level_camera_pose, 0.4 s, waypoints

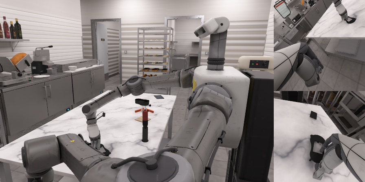R -248 641 1093, 2 98 18, 30 17 -94, 25, tips 15 22 122, 17 80 124, 7 47 80, -11 44 72. L -293 469 513, 0 100 0, 62 0 -78, 0, tips 22 -47 87, 19 -51 134, 7 -47 80, -11 -43 71. Base. Camera 1424, 0 24 97, 100 0 0
R438660523502598518530517406025t500500500i500500500m500500500r500500500 L427617378500600500562500422000t500500500i500500500m500500500r500500500 B500500500

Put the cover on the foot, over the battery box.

R438660523502598519530517406013t501509500i501491500r500500499 Lt500499500i499499501m500500499
